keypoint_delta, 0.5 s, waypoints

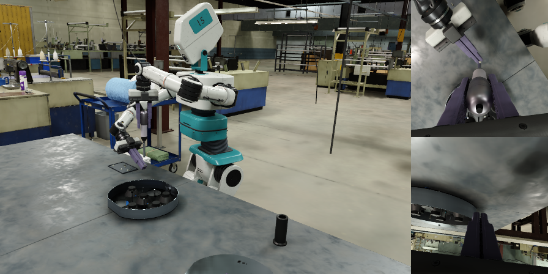R -285 572 1508, 61 55 -57, 68 0 73, 2. L -276 368 1499, -1 100 0, 95 1 32, 36. Base. Camera 1409, 1 27 96, 100 -3 0

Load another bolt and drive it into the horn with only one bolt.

R500500500503500504497500498 L501511499466501489533501512 B500500500
